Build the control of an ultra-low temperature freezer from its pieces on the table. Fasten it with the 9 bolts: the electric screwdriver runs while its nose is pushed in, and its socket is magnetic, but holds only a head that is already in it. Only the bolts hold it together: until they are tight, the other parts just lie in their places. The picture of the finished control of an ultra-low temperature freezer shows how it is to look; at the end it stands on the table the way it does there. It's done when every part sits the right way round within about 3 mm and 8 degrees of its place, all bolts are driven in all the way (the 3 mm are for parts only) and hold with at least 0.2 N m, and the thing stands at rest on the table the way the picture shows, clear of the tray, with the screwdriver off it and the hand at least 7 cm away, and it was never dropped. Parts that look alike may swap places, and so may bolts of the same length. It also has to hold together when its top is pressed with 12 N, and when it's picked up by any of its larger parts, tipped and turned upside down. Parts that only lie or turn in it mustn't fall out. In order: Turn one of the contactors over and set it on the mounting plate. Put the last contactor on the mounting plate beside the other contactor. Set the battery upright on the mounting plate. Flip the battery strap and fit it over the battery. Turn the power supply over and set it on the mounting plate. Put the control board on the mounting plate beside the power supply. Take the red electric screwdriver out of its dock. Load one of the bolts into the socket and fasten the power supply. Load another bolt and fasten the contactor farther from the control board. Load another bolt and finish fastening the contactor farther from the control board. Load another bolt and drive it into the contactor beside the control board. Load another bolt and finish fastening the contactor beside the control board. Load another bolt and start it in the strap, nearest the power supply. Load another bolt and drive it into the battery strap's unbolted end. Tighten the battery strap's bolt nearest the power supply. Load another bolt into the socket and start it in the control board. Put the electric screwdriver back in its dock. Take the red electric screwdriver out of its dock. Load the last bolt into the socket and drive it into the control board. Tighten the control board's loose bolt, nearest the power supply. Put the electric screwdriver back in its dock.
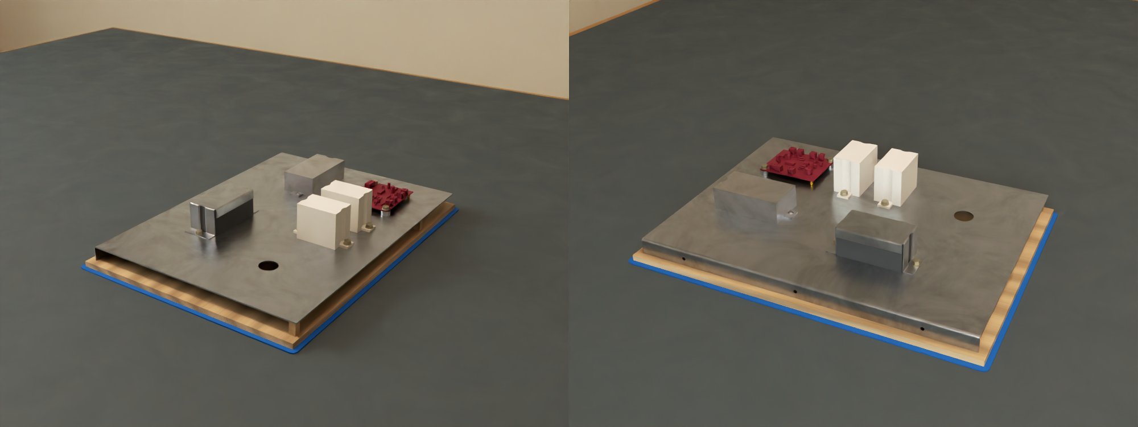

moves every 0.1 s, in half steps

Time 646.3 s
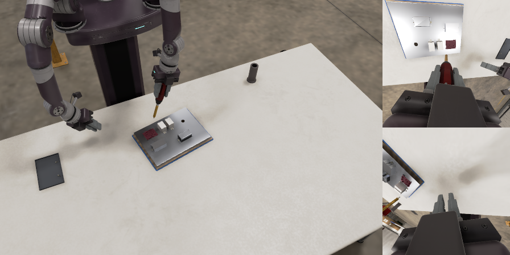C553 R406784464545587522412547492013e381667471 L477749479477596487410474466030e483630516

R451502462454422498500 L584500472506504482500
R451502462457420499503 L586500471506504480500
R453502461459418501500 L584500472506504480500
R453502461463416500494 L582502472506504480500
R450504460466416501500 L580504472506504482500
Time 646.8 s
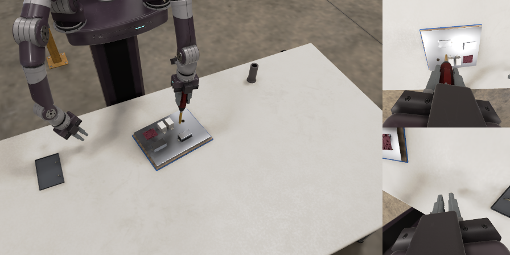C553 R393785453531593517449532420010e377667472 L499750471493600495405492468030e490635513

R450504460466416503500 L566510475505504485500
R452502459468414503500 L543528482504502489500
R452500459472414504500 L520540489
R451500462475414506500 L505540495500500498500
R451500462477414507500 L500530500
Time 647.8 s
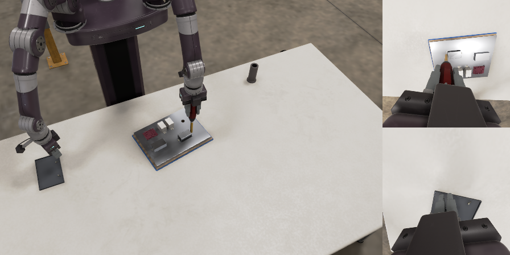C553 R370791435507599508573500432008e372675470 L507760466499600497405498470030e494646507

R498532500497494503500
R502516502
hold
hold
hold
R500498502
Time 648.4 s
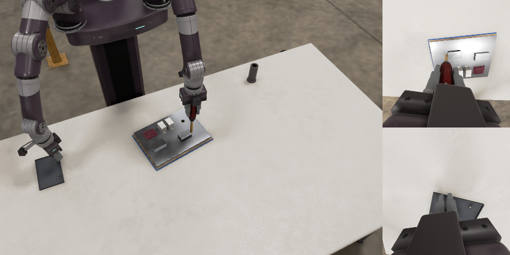C553 R370795434506600506573500432008e373679469 L507760466499600497405498470030e494646507

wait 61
L500498502
L498500502
L498500500
L498500500
L498500502
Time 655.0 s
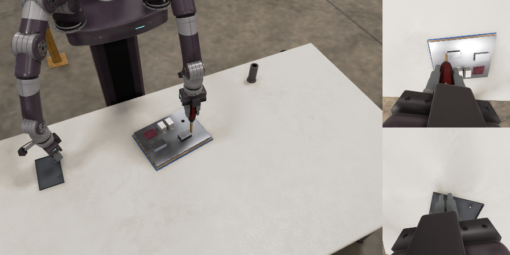C553 R370795434506600506573500432008e373679469 L506761466499600497405498470030e494647507

L499498506
L499496504
L500496500
hold
L502498500
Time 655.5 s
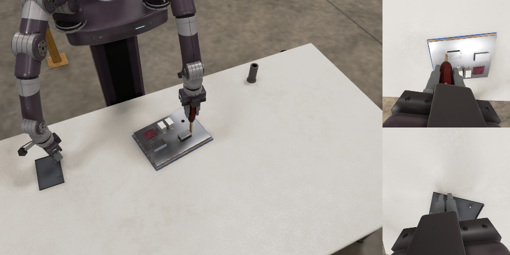C553 R370795434506600506573500432008e373679469 L506761466499600497405499470030e493647507

L504498501
L505496503
L503496505
L500496508
L499498506
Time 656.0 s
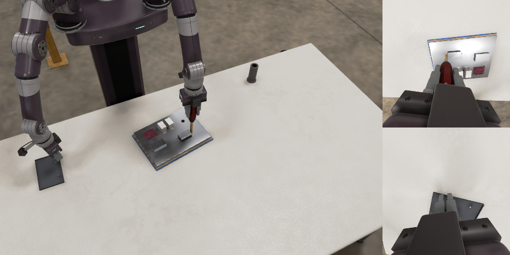C553 R370795434506600506573500432008e373679469 L507761466499600497405498470030e494647507

L498498502
L498500500
hold
L500498502
hold
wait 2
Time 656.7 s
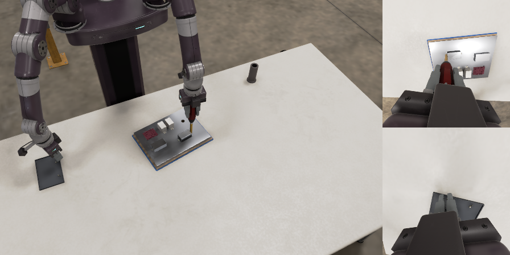C553 R370795434506600506573500432008e373679469 L506762466499600497405498470030e494648507

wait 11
L500498502
hold
L500500502
hold
L501502504
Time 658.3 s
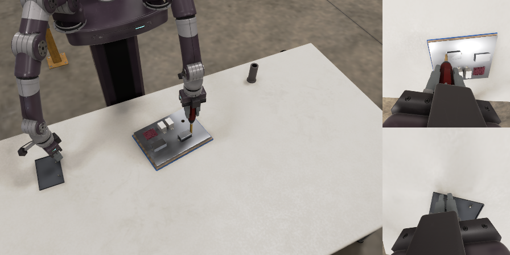C553 R370795434506600506573500432008e373679469 L506762466499600497405498470030e494648507

hold
hold
hold
L500500502
hold
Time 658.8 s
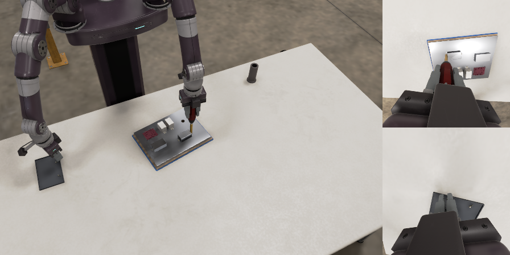C553 R370795434506600506573500432008e373679469 L506762466499600497405499470030e494648507

hold
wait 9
L501502504
L501504504
L501506504
hold
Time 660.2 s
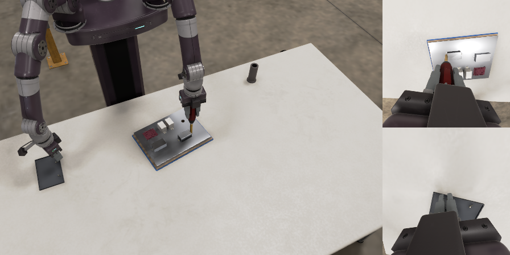C553 R370795435506600506573500432008e373679469 L506763466499600497405498470030e494649506

hold
hold
L500504502
hold
L501504504
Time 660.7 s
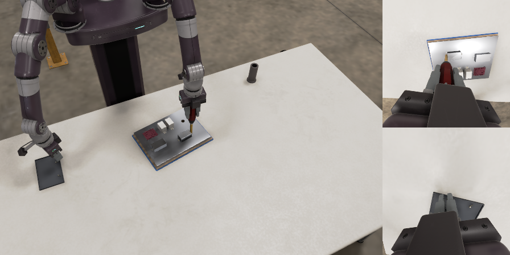C553 R370795434506600506573500432008e373680469 L506763466499600497405499470030e494649506

L503504503
hold
L500504502
hold
L501504504
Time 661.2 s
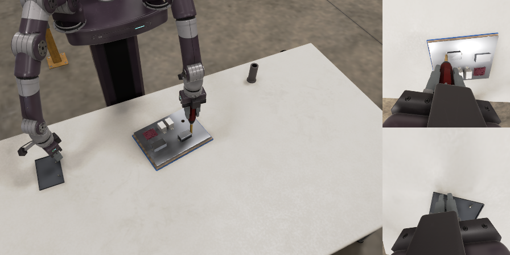C553 R370795434506600506573500432008e373680469 L506763466499600497405498470030e494649506

hold
hold
L500506502
hold
hold
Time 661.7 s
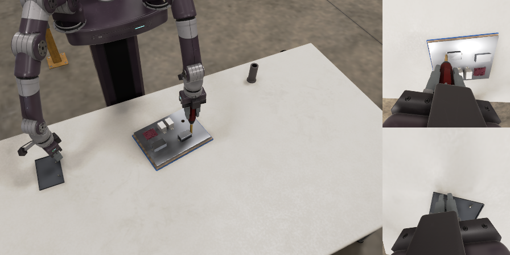C553 R370795434506600506573500432008e373680469 L506764466499600497405498470030e494650506

hold
hold
hold
L501504504
L501506504
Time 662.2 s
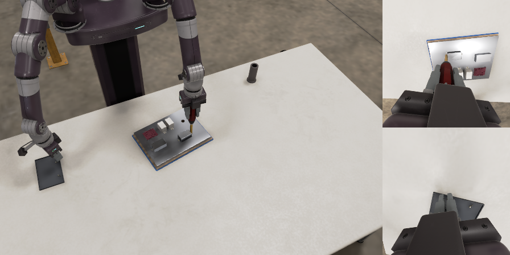C553 R370795434506600506573500432008e373680469 L506764466499600497405498470030e494649506

hold
hold
hold
hold
hold
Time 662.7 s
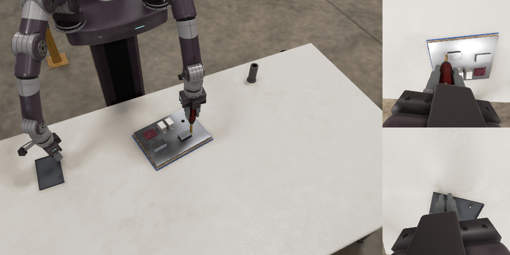C553 R370795434506600506573500432008e373680469 L506764466499600497405498470030e494650506

hold
hold
hold
hold
L501506504
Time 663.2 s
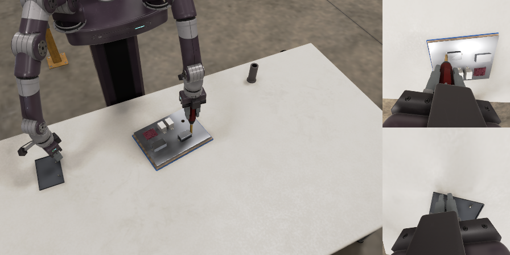C553 R370795434506600506573500432008e373680469 L506764466499600497405498470030e494650506

hold
hold
hold
hold
hold
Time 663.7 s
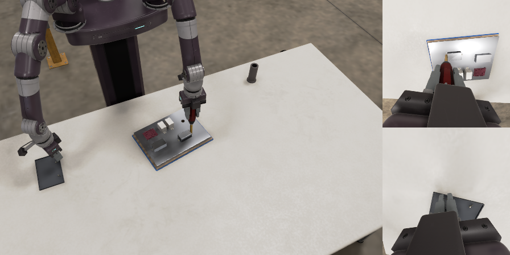C553 R370795434506600506573500432008e373680469 L506764466499600497405498469031e494650506

hold
hold
hold
hold
hold
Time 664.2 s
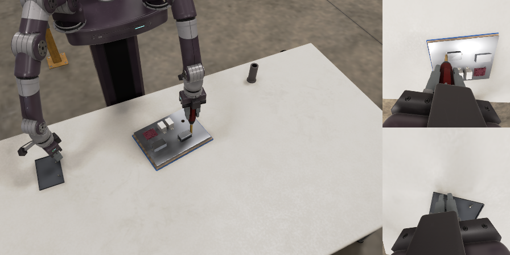C553 R370795434506600506573500432008e373680469 L506764466499600497405498470031e494650506

hold
hold
hold
hold
hold
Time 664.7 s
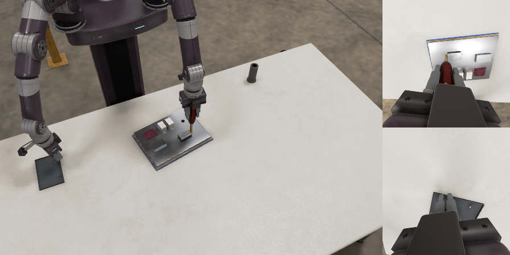C553 R370795434506600506573500432008e373680469 L506764466499600497405498470031e494650506

hold
hold
hold
hold
hold
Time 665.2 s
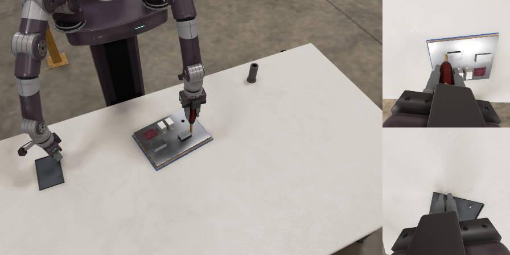C553 R370795434506600506573500432008e373680469 L506764466499600497405498470031e494650506

hold
hold
hold
hold
hold
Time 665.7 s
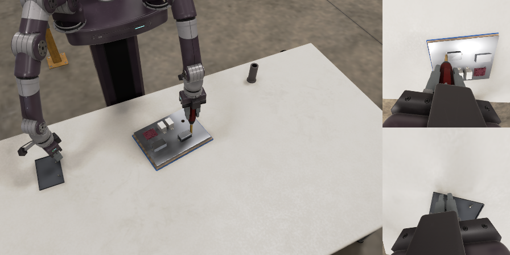C553 R370795434506600506573500432008e373680469 L506764466499600497405498470031e494650506

hold
hold
hold
hold
hold
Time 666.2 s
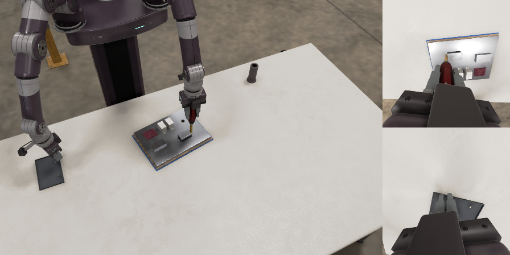C553 R370795434506600506573500432008e373680469 L506764466499600497405498470031e494650506

hold
hold
hold
hold
hold
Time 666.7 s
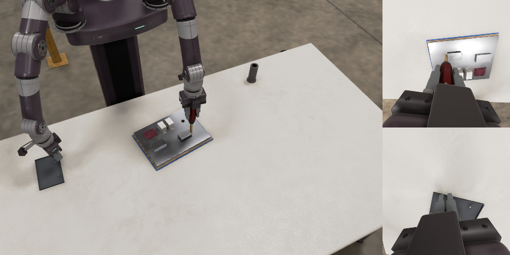C553 R370795434506600506573500432008e373680469 L506764466499600497405498470031e494650506

hold
hold
hold
hold
hold
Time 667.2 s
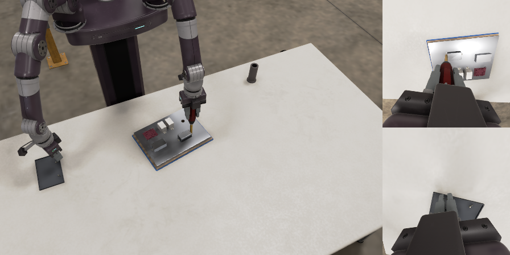C553 R370795434506600506573500432008e373680469 L506764466499600497405498470031e494650506

hold
hold
hold
hold
hold
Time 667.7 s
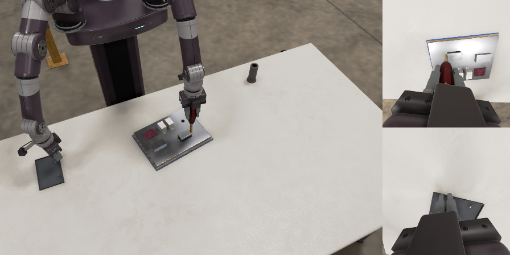C553 R370795434506600506573500432008e373680469 L506764466499600497405498470031e494650506

L501498504
L501488504
L501480504
L503468503
L503452505
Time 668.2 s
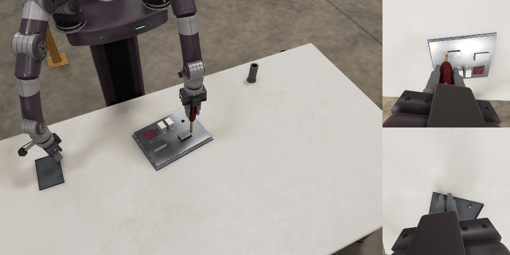C553 R370795434506600506573500432008e373679469 L507759466499600497405498470031e494647507

L503440503
L481444488500506500500
L449464462502514498500
L432486451501516496500
L435502457502514498500
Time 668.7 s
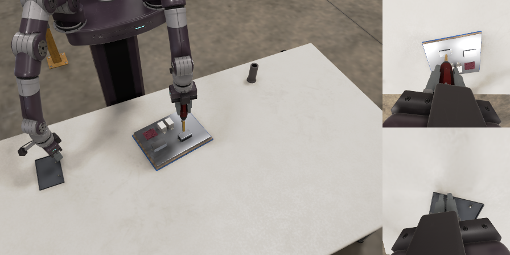C553 R370795434506600506573500432008e373679469 L496751459501600498402501478031e486642507

L455520471500510500500
L479536488498506500500
L496542499
L503538505
L503526505500500500500
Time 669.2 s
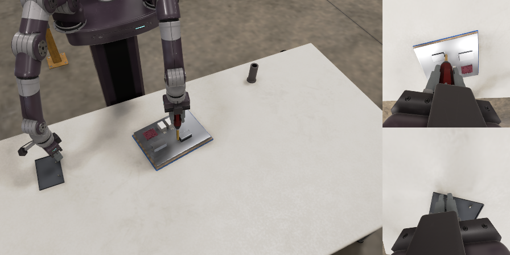C553 R370795434506600506573500432008e373679469 L492760456501600498402501482031e483650503

hold
hold
hold
hold
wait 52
L501498504
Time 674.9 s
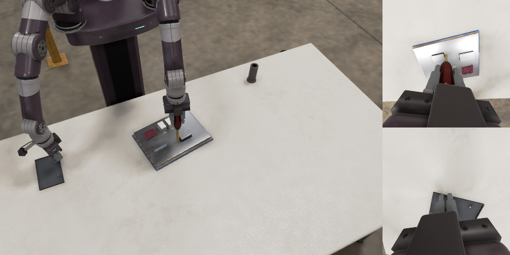C553 R370795434506600506573500432008e373679469 L492761456501600498402501482031e483651503

L501504506
L504506507
L501502506
hold
L498498502
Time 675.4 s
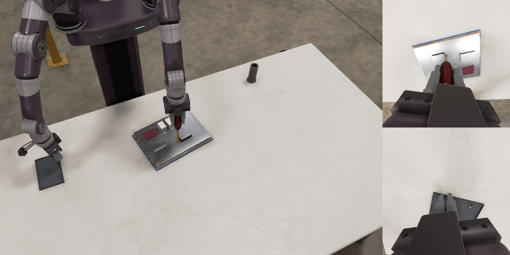C553 R370795434506600506573500432008e373679469 L492762457502600498402501482031e483652502

L498498500
L500498498
L504498499
hold
L505498503
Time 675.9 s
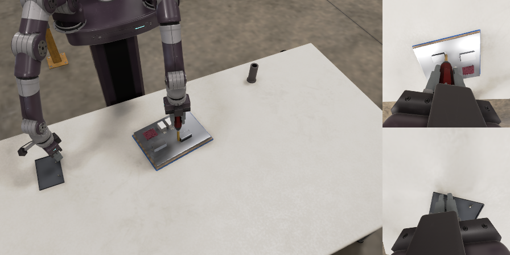C553 R370795434506600506573500432008e373679469 L492763456501600499402501482031e483652502

L503496505
L501494506
L498496502
L498498500
L498500500
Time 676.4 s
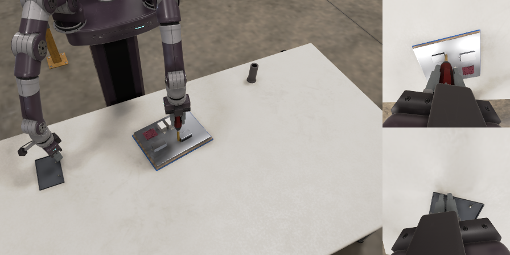C553 R370795434506600506573500432008e373679469 L492763457501600499402501482031e483652502

L500502502
L500506502
L500508502
hold
hold
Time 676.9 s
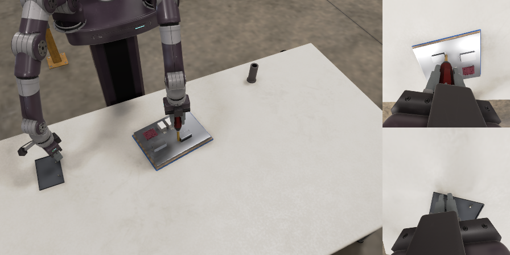C553 R370795435506600506573500432008e373680469 L492763456502600499402502482031e483653502

hold
hold
L500506502
hold
L500506502
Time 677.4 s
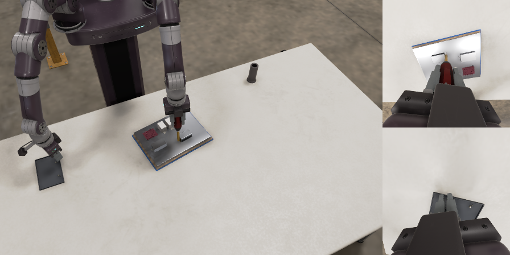C553 R370795435506600506573500432008e373680469 L492763456502600499402502482031e483653502

hold
hold
hold
hold
L501506504
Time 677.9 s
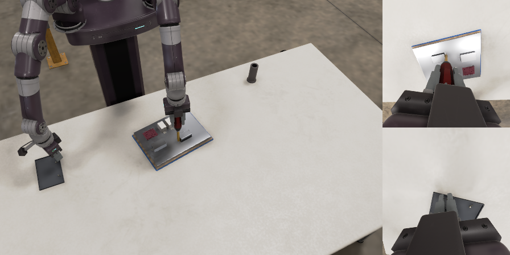C553 R370795435506600506573500432008e373680469 L492764456502600499402502482031e483653502

hold
L500506502
hold
hold
L501506504
